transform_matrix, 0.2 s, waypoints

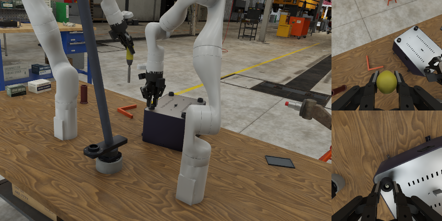R 296 35 192, 0 0 -100, 98 -20 0, 26. L 377 255 385, 46 -20 -87, -41 -91 0, 34. Camera -730 -706 627, 79 51 -35, 57 -82 10
right matrix: 0.199 0.980 0.004 0.296 0.980 -0.199 -0.003 0.035 -0.002 0.005 -1.000 0.192; gripper: 0.026
left matrix: 0.791 -0.407 0.456 0.377 -0.352 -0.914 -0.203 0.255 0.500 0.000 -0.866 0.385; gripper: 0.034

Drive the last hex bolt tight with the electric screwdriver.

right matrix: 0.211 0.978 0.002 0.294 0.978 -0.211 0.001 0.036 0.001 0.001 -1.000 0.191; gripper: 0.015
left matrix: 0.790 -0.404 0.461 0.377 -0.350 -0.915 -0.201 0.254 0.503 -0.002 -0.864 0.386; gripper: 0.000
